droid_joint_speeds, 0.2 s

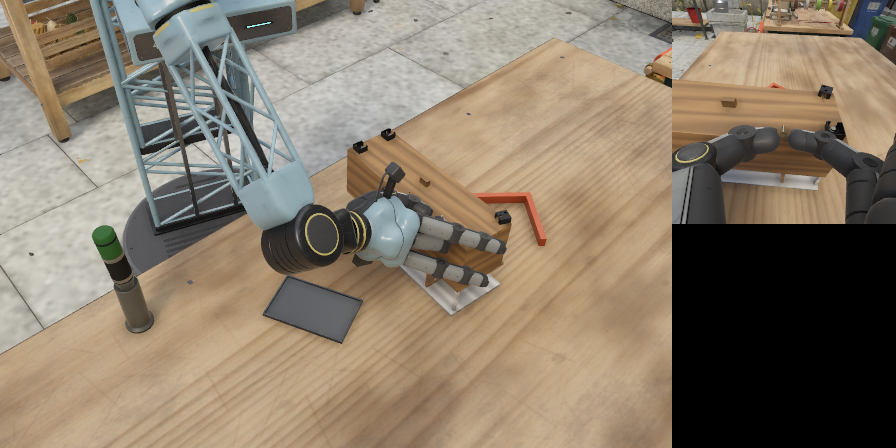R joints 14 61 22 81 48 71 -44, 772 241 935, -24 89 -40, 96 26 1, 7, tips 0 -16 158, 30 124 157, 0 14 160, -30 125 157. Torso joints 505. Base. Camera 1377 -184 1638, -65 28 -71, 39 92 0

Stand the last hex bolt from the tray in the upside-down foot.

[-0.01, 0.00, 0.01, 0.02, 0.01, -0.02, -0.01, 0.95, 0.000, 0.000, 0.000, 0.000, 0.000, 0.000, 0.000, 0.000, 0.000, 0.000, 0.000, 0.000, 0.000, 0.000, 0.000, 0.00]
